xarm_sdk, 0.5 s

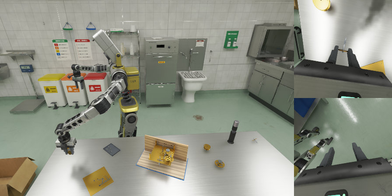R 429 -272 1042, 0 5 -100, 76 -65 -3, 57. L 452 439 854, 0 -10 -100, -97 24 -3, 30. Base. Camera 145 1332 1650, -23 -87 -44, -97 26 0
right.set_servo_cartesian([429.4, -271.8, 1042.2, -178.0, -2.4, 49.3])
right.set_gripper_position(441)
left.set_servo_cartesian([451.7, 439.1, 853.7, -178.4, -5.5, -104.1])
left.set_gripper_position(229)
base.move(0.0, 0.0, 0.0)

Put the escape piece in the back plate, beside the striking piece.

right.set_servo_cartesian([430.5, -165.1, 1063.9, -170.3, -12.4, 44.7])
right.set_gripper_position(356)
left.set_servo_cartesian([446.6, 363.5, 938.3, -171.7, -28.2, -102.9])
left.set_gripper_position(2)
base.move(-0.1, 0.0, 0.0)
